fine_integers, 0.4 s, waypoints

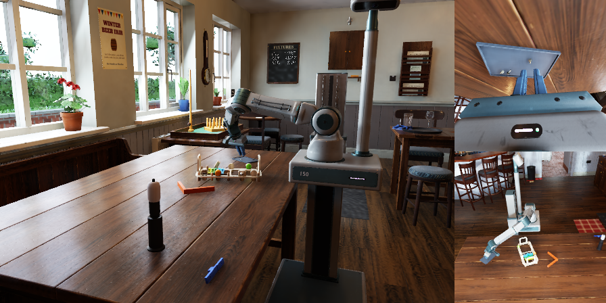R -370 -498 41, -45 16 -88, -33 -94 -1, 13. Base. Camera 1532 97 444, -92 -33 -19, -34 94 0
-37010,-49806,4091,-29227,4941,7378,1306,0,0,0

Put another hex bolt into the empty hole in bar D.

-36194,-50036,3412,-27312,5054,11337,1306,-5,-2,0
